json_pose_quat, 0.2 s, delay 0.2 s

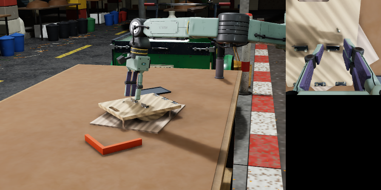R 816 149 74, 12 10 -99, 73 -69 2, 44. Base. Camera 386 1511 483, 27 -92 -28, -96 -27 -2
{"arm": {"position": [0.816, 0.149, 0.074], "rotation": [0.022, -0.915, -0.395, -0.075], "gripper": 0.044}, "base": [0.000, 0.000, 0.000]}

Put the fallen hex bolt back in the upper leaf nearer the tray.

{"arm": {"position": [0.816, 0.149, 0.081], "rotation": [0.023, -0.915, -0.396, -0.074]}}
